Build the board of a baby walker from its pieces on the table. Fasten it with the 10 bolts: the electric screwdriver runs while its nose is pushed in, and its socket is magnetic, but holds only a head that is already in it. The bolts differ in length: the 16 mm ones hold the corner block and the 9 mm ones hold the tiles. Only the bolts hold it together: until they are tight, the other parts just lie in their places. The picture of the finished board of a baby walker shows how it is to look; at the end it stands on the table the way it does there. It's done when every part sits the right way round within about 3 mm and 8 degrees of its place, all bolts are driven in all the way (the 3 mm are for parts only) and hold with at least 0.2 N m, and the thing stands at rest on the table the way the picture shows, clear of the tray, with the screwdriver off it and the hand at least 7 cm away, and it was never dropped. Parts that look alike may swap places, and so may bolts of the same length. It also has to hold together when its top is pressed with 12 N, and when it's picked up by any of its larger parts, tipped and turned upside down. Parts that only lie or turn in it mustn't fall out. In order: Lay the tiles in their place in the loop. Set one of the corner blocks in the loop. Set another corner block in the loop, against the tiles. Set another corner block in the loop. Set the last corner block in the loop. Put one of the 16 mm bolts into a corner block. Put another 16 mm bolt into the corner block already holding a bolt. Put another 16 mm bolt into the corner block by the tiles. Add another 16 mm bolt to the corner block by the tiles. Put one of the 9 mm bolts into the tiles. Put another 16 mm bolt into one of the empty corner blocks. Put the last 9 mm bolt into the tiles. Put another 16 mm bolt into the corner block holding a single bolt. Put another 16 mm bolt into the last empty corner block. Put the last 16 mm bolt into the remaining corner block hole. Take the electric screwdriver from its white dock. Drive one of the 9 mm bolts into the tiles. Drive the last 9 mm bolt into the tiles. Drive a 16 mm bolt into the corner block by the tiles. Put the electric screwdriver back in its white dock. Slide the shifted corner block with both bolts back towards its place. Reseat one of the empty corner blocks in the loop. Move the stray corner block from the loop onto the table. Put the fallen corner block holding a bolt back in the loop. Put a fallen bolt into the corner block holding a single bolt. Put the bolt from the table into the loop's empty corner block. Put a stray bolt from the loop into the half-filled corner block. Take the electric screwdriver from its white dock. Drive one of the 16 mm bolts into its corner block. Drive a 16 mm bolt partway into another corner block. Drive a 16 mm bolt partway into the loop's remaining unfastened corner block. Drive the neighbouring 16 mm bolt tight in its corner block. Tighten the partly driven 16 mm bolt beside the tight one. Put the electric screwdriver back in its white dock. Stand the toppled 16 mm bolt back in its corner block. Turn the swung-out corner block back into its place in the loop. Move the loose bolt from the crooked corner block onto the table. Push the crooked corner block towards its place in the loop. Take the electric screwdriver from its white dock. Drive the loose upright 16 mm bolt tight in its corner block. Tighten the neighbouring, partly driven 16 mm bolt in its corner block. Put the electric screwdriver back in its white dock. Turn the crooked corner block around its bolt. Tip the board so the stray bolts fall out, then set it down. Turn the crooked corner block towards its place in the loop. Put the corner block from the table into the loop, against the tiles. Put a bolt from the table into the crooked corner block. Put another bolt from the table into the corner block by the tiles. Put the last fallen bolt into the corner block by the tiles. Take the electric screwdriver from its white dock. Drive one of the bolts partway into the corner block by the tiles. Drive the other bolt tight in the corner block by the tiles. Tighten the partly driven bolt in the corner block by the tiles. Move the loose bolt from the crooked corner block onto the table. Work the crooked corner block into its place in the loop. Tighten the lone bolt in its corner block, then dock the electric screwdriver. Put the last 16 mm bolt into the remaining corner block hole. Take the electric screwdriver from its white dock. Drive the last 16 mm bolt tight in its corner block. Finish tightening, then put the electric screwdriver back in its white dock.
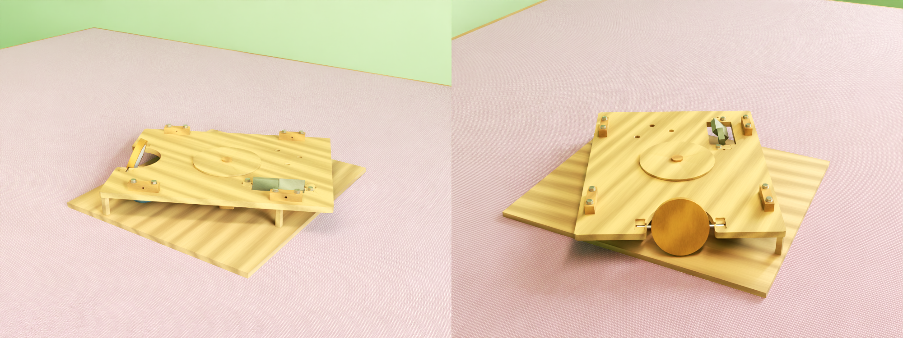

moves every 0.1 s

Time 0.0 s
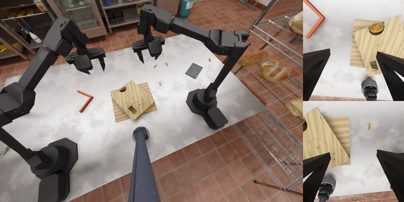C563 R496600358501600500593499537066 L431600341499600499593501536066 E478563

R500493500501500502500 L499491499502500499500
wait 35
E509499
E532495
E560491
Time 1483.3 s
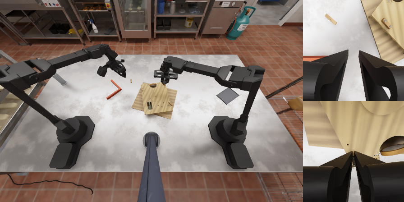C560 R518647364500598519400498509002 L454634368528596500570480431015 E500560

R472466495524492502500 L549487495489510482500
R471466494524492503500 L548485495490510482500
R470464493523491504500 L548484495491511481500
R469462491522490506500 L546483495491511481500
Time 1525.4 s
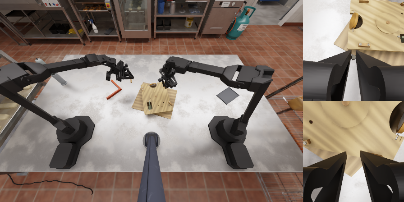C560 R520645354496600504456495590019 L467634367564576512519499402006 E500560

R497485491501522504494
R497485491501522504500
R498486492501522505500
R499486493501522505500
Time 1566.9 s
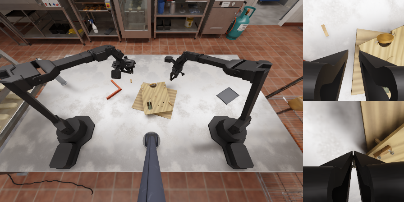C560 R532653379464593494459478411002 L467631374535592520593469479015 E500560

R447475495501490521500 L546484501495483483500
R448473494501491522500 L546483501495484483500
R449471494502491522500 L546483501494484483500
R451471495502492522500 L545484501493485484500
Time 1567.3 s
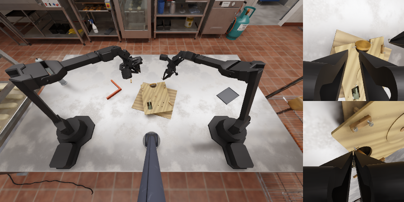C560 R516648376446583488476471408002 L480629374546586521588453500015 E500560

R454470496503492521500 L545487500493486484500
R459470497503494519500 L542491501494488486500
R465472497502495516500 L537496502496491489500
R472474498502496513500 L531500503498494492500
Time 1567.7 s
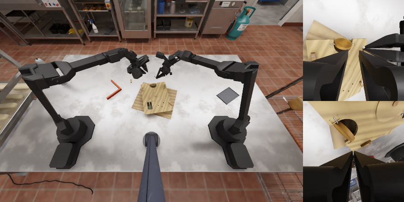C560 R504642374433572484489469406002 L493629374554582521580443517015 E500560

R478477498502497511500 L523501504
R485481499502498508500 L516499504
R490484500
hold
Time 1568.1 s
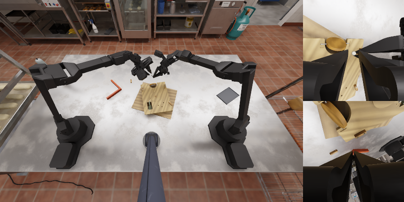C560 R499639373428567482494469405002 L498632374555581521579441520015 E500560

hold
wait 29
L504490502
L504492503
L505493503
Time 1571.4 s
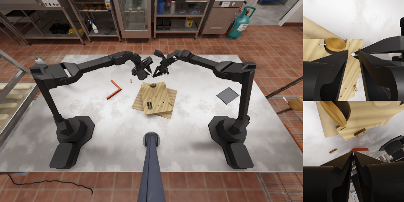C560 R499638373427566482495469405002 L498632374555581521578441520015 E500560

L506495503
L507495502
L507494502
L507493501
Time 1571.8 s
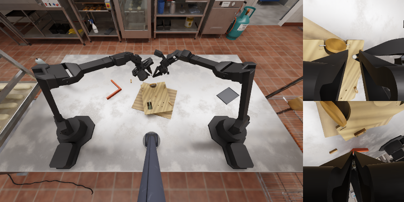C560 R499638373427566482495469405002 L498634375555581521578441520015 E500560

L507492502
hold
hold
L505489502501500497485
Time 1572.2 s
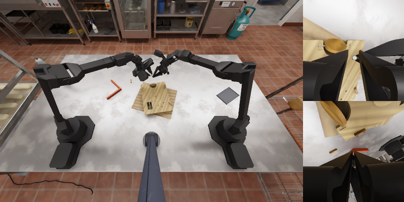C560 R499638373427566482495469405002 L499635375555581521578441520015 E500560

hold
hold
hold
hold
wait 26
